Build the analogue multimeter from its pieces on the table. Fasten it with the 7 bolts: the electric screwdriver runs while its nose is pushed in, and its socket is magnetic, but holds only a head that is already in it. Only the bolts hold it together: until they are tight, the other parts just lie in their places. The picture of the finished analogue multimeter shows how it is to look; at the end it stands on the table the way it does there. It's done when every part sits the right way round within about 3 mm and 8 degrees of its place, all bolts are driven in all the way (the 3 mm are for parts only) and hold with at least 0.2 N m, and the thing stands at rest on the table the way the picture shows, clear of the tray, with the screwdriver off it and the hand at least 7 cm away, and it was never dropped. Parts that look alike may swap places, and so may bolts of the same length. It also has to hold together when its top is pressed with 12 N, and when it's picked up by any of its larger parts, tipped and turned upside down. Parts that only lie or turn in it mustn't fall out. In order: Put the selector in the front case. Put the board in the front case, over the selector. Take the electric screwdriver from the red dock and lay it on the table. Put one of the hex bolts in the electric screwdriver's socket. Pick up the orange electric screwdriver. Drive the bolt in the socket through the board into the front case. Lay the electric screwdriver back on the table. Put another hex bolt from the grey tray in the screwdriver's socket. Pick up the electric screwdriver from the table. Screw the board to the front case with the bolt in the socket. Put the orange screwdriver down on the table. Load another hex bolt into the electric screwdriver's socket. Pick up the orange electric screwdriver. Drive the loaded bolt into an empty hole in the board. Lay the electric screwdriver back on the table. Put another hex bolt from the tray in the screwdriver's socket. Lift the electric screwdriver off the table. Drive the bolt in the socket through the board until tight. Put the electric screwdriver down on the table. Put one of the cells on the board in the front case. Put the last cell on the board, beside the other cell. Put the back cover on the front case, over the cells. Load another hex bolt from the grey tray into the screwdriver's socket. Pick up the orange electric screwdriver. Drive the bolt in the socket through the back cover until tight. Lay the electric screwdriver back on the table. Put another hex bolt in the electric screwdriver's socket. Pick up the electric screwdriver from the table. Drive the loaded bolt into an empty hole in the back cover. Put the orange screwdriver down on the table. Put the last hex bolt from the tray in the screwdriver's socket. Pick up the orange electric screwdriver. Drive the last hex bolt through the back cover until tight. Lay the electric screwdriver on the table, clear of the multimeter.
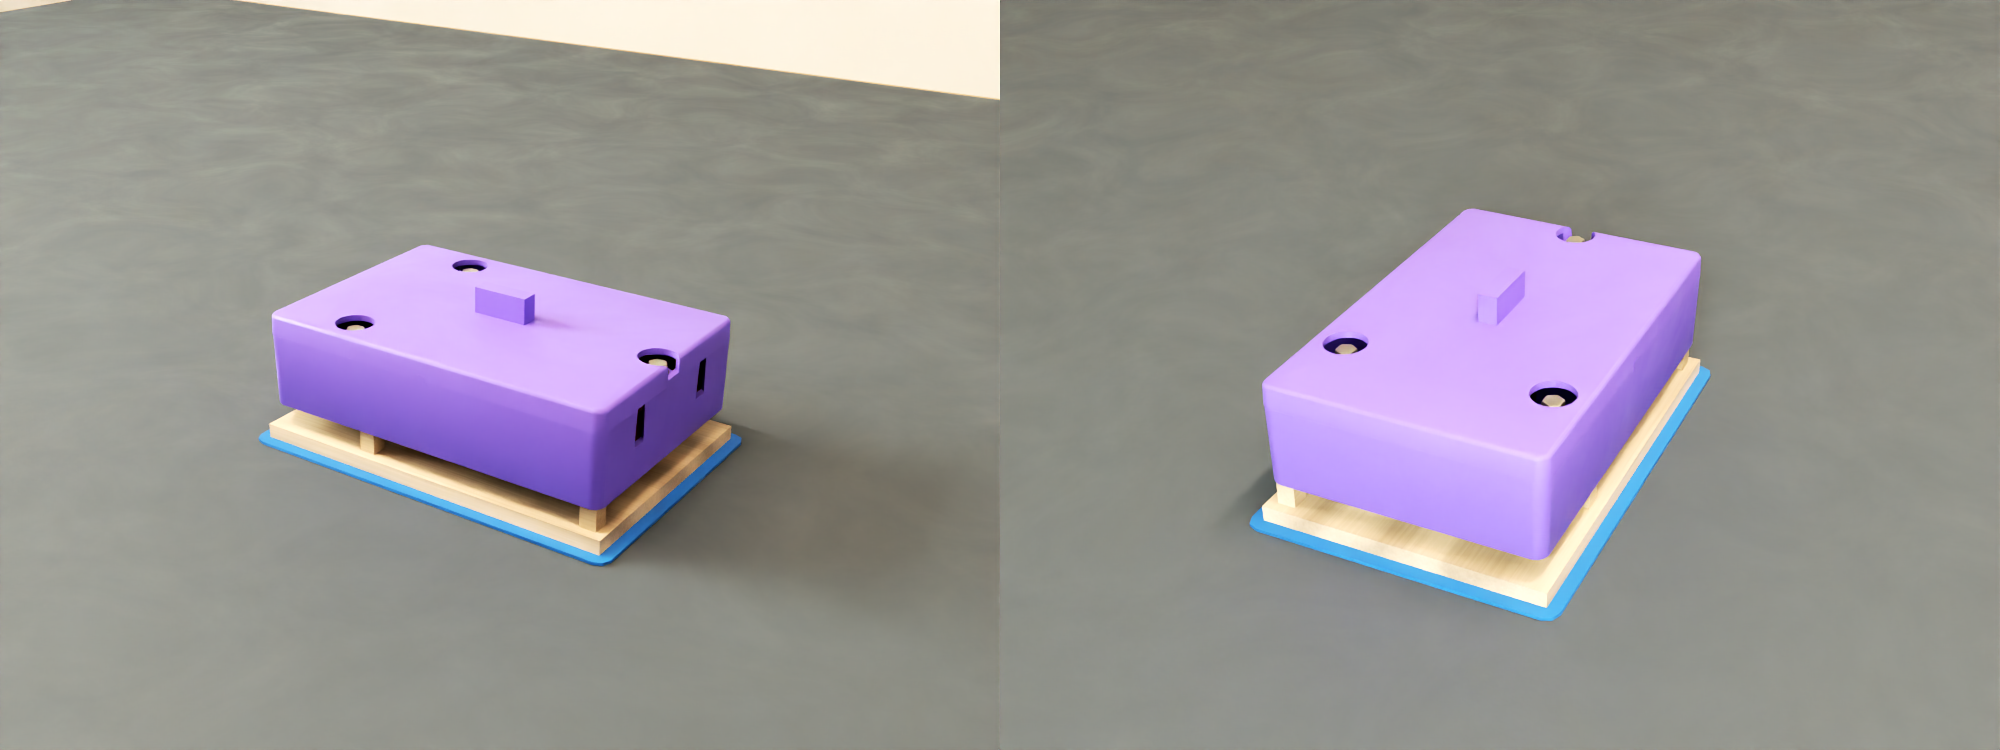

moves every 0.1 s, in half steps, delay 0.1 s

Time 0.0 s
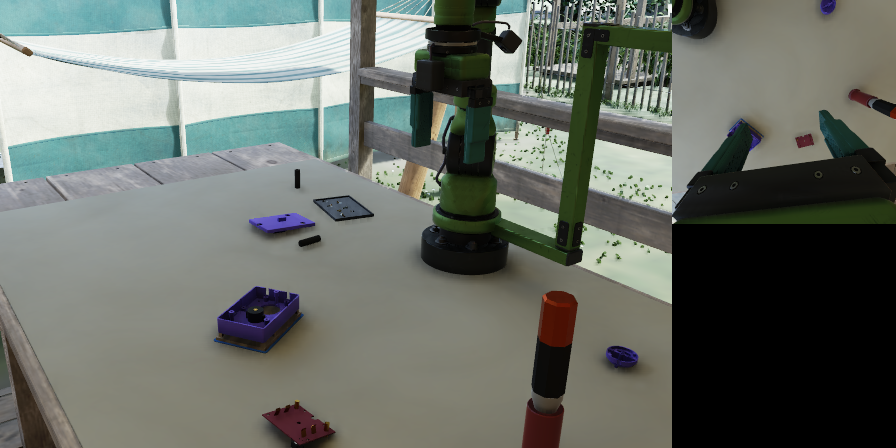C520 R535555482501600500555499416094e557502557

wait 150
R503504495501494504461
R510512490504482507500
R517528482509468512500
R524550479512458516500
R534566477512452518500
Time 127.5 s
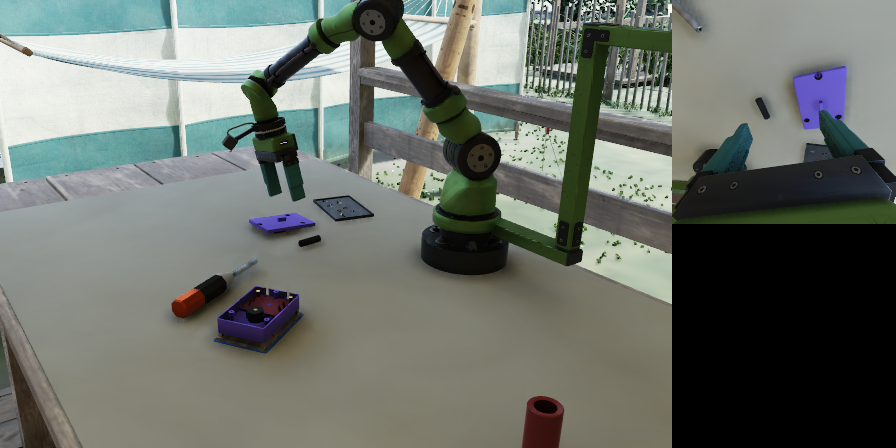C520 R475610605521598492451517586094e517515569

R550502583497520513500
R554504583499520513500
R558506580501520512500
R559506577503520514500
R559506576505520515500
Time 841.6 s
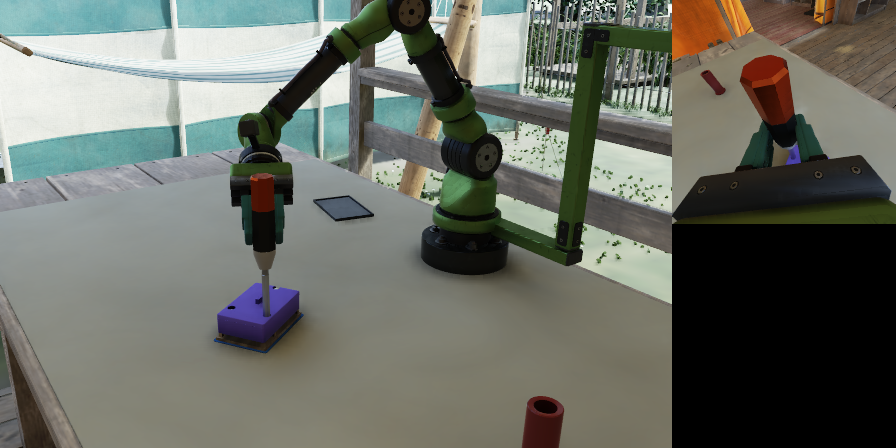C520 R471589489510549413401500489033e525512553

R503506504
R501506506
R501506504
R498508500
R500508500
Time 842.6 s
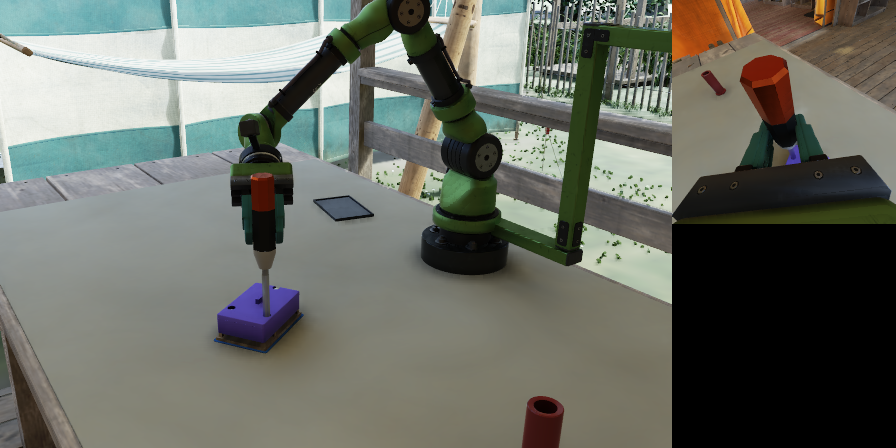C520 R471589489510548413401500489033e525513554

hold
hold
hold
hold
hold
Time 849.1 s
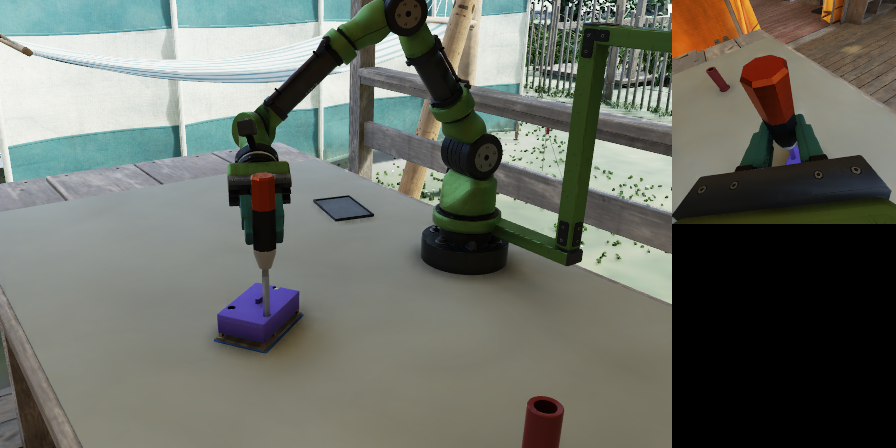C520 R471588488514549414401500484033e524513553

R498490500
R496488501
R492488500
R487488499
R488490501
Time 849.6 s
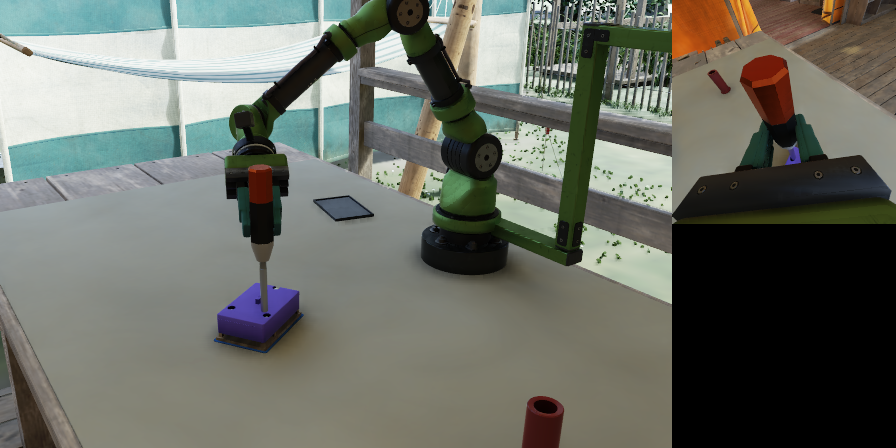C520 R470585488514549414401500484033e524513554

hold
R498498500
hold
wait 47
R501494504502500498500
R501478514511498494500
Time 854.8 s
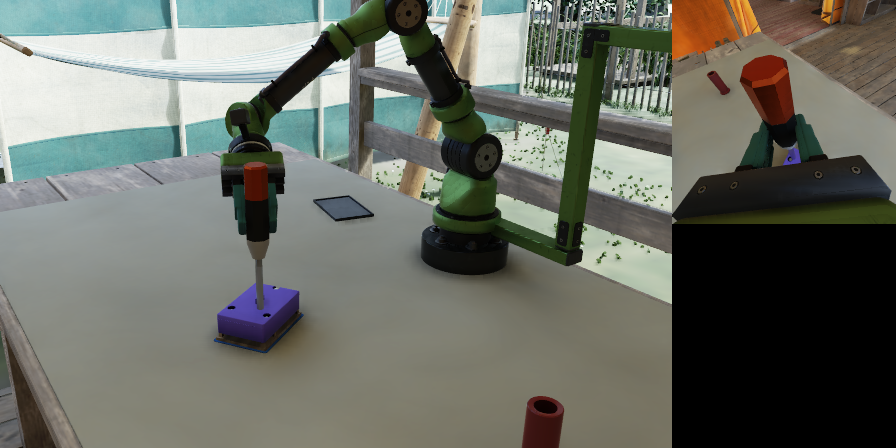C520 R469585488514549414401500484033e524513553

R500464529520500490500
R495464542531502483500
R491474553541506479500
R485490556549510480500
R481508557555514480500
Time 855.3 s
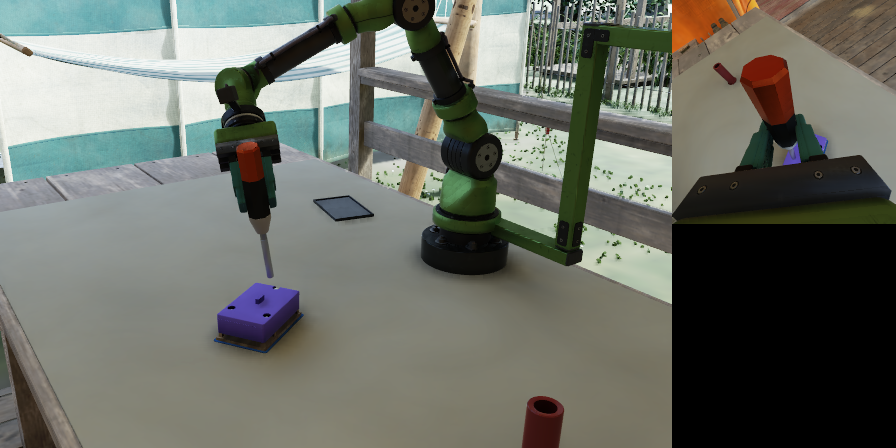C520 R468578497520566427402516487033e527511554

R477528556559518479500
R474544552559518481500
R468558554560518485500
R462568553561518489500
R461576549560516494500
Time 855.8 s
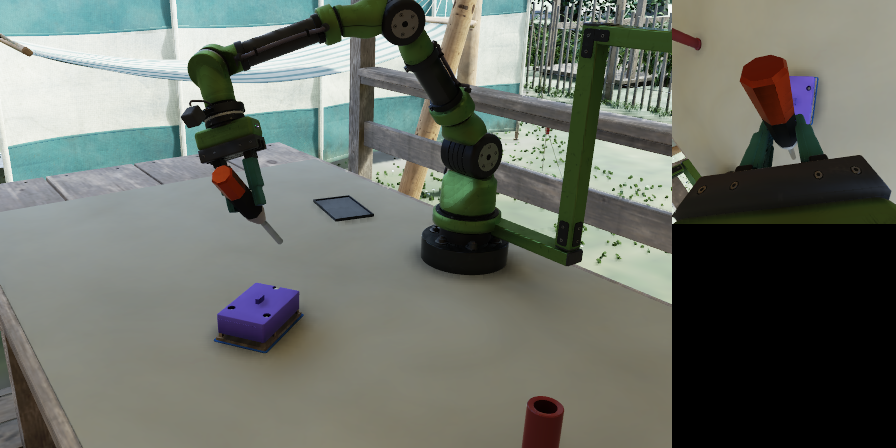C520 R462587512526591468407532515033e521517547

R460580543558514496500
R462584541557512498500
R459586539554508503500
R458586535550506506500
R460582531544504507500
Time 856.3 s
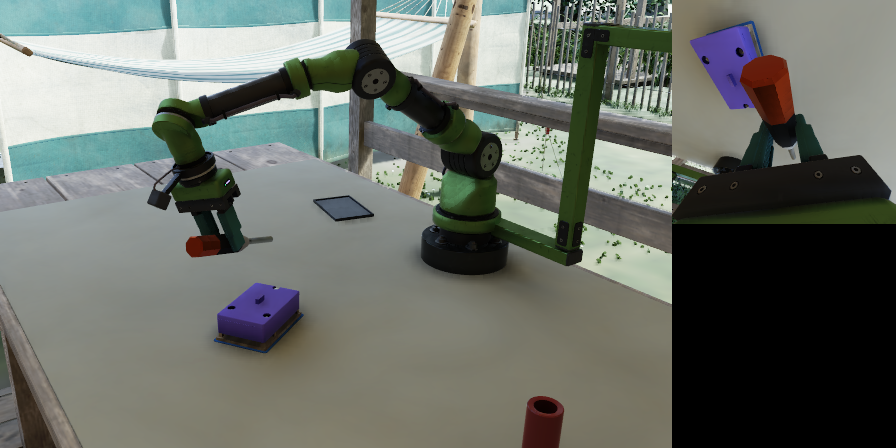C520 R452609524528595516411519542033e509537533

R468570525536502507500
R479556517526500507500
R488540509513498505500
R493526506505498503500
R496518501
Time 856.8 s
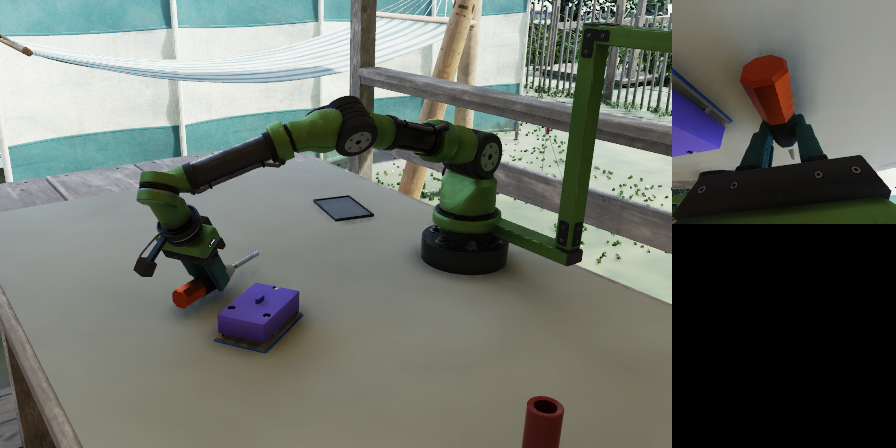C520 R444627530524587543412501547033e503556527

R500514498502500500515
R500508498500500500513
R500502500500500500500
R500500500
hold
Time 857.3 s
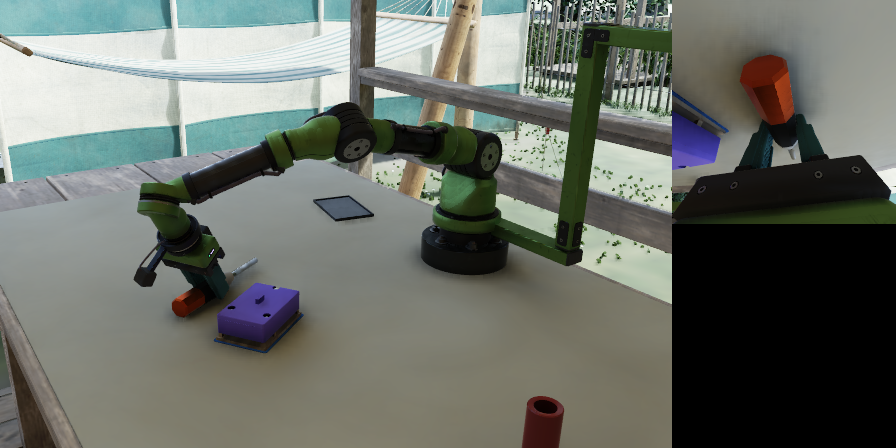C520 R444630529523587544412500547041e502559526

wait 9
R500500500500500500524
R500484500
R502458498
R502436498
R502424500
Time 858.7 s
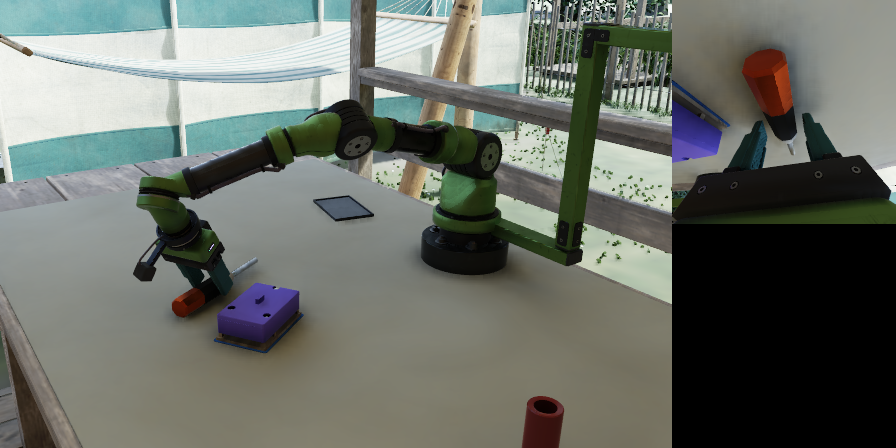C520 R444626529523587544412500547058e503557526

R500420500
R502420500
R500422500
R500422500
R500432500
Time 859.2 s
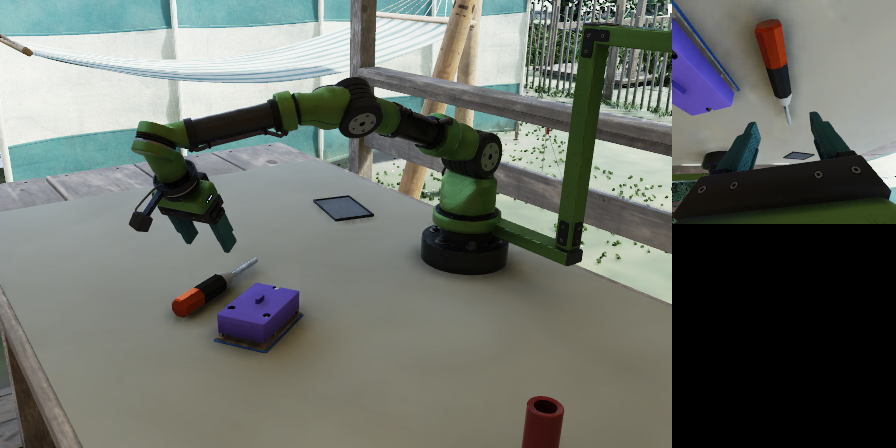C520 R444605529523587544412500547070e505548529

R498442500
R498464500
R500486500
hold
hold
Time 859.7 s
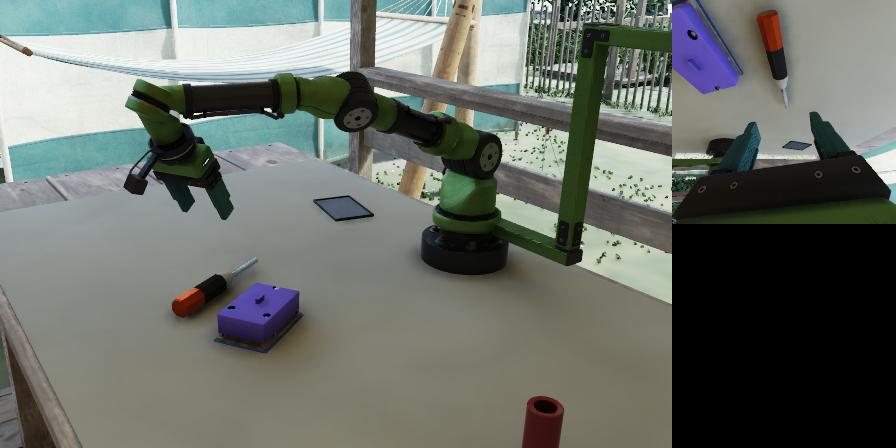C520 R444592529523587544412500547070e504547531

hold
hold
hold
hold
hold
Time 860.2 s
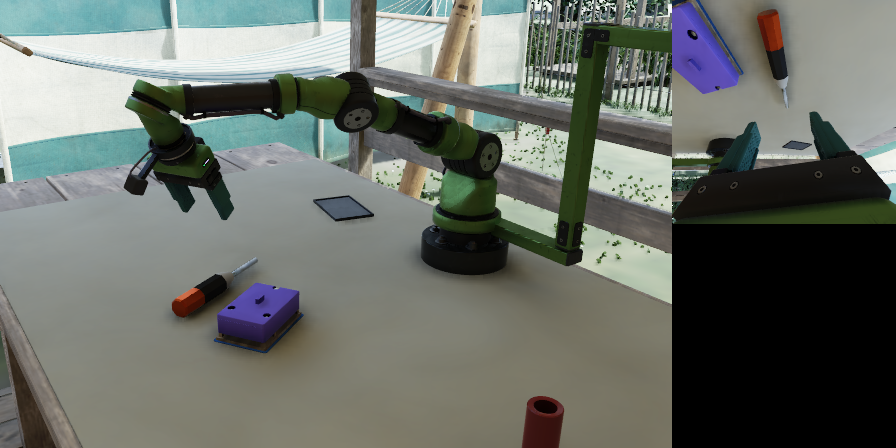C520 R444593529523587544412500547070e504547531

hold
hold
hold
hold
hold
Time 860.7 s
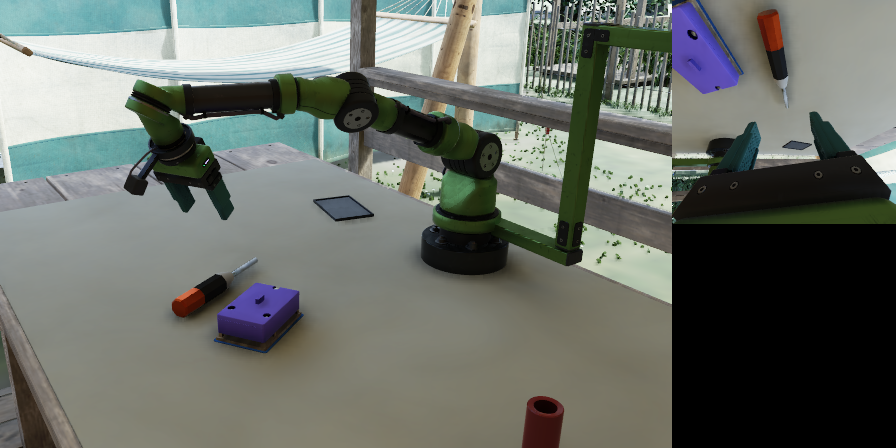C520 R444593529523587544412500547070e504547531

done
